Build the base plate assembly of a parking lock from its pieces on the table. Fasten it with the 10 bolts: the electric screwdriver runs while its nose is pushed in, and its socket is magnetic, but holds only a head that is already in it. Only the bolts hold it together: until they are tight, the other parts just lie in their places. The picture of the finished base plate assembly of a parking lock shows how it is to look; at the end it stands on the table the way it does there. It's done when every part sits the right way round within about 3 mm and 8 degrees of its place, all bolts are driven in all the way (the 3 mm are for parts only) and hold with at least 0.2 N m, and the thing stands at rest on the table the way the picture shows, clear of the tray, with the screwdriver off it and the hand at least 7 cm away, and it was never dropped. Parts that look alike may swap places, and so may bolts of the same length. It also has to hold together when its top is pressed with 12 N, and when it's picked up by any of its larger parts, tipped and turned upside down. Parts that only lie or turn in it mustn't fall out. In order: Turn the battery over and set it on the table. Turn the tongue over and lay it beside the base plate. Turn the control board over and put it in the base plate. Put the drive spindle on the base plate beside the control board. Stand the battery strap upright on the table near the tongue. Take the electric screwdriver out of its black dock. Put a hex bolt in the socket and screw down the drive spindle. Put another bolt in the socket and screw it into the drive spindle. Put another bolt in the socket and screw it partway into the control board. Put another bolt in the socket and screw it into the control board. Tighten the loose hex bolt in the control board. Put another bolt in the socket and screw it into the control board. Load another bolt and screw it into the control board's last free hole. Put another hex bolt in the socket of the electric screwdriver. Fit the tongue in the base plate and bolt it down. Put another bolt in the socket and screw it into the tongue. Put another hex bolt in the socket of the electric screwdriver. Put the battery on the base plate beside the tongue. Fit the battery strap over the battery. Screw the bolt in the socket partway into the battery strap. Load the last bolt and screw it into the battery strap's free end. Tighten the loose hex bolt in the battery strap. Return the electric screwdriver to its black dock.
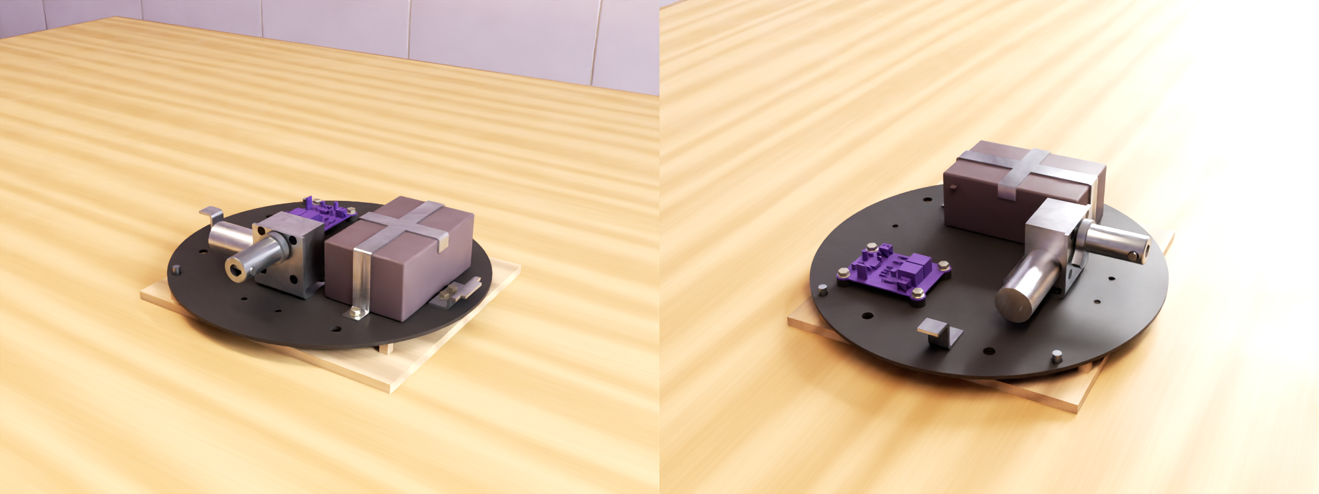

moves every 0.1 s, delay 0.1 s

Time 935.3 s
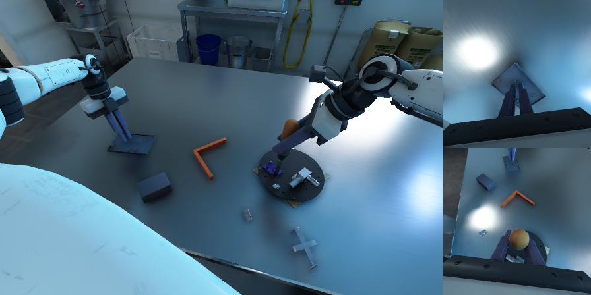C547 R537601346456587523546500589034e589532260 L410636386515598488563499577010e402548321 E533548

hold
hold
hold
hold
hold
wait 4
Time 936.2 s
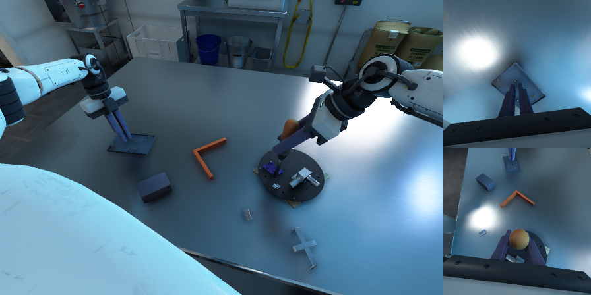C547 R537601346456587523547500589034e589532260 L410636386515598488563499577010e402548321 E533548

hold
hold
hold
hold
hold
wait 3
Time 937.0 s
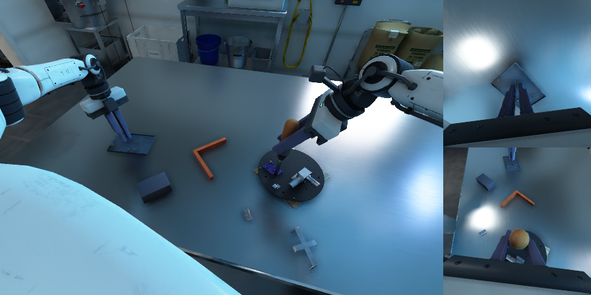C547 R537601346456587523546500589034e589532260 L410636386515598488563499577010e402548321 E533547

hold
hold
hold
hold
hold
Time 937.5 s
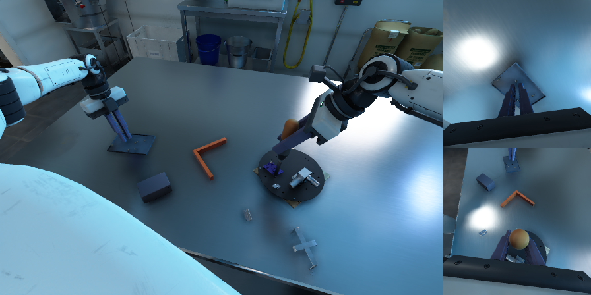C547 R537601346456587523546500589034e589532260 L410636386515598488563499577010e402548321 E533548

hold
hold
hold
hold
hold
